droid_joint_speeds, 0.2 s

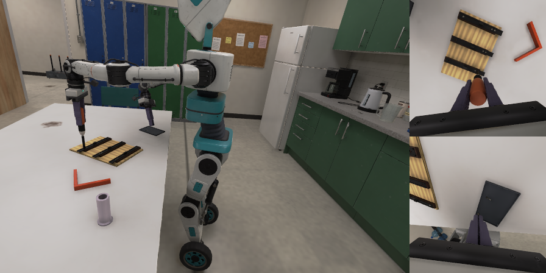R joints 70 37 -92 82 -72 75 48, 403 -120 65, -37 36 -85, -21 -93 -30, 2. L joints 85 26 -88 52 86 -88 43, 616 250 171, 1 0 -100, -31 95 0, 35. Torso joints 400. Base. Camera -106 1123 578, 11 -91 -40, -98 -16 11

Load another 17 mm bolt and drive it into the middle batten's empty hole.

[-0.30, 0.05, 0.35, -0.31, 0.41, 0.12, -1.67, 1.00, 0.00, 0.00, 0.00, 0.00, 0.00, 0.00, 0.00, 0.80, 0.000, 0.000, 0.000, 0.00]
